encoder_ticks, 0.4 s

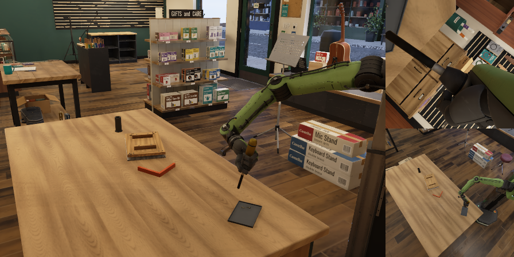R joints -35 73 64 74 -46, 382 -511 202, 98 17 -8, -18 95 -25, 0, tips 35 65 102, 20 39 66, 5 38 66, -10 36 60. Torso joints 749. Base. Camera 1420 -136 750, -82 -46 -34, -49 87 1
1648,2879,2776,2885,1524,0,35,65,102,20,39,66,5,38,66,-10,36,60,749,0,0,2048

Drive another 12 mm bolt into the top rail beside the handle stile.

1589,2945,2896,2783,1366,0,35,65,102,21,47,57,5,46,60,-11,43,54,746,0,0,2048
